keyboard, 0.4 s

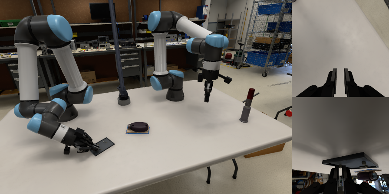R -277 550 606, 76 64 13, -17 0 99, 6. L 302 357 738, 1 100 0, -39 0 -92, 14. Camera 581, -2 43 91, 100 4 0

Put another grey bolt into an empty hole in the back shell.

R> d7 r29 w9 k4 q7 j5 x1
